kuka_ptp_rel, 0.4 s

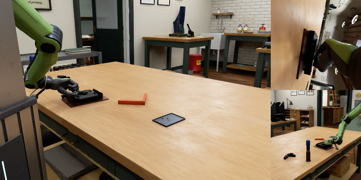R joints -26 46 70 -101 69, 15 -612 42, -89 -2 -46, -2 -100 9, 0, tips 18 41 106, 19 54 107, 6 44 71, -10 41 63. Torso joints 768. Base. Camera -583 324 389, 29 -91 -29, -95 -30 -1

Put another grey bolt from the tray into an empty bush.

PTP_REL {A1 0.53, A2 -0.21, A3 -1.03, A4 0.53, A5 -0.15}
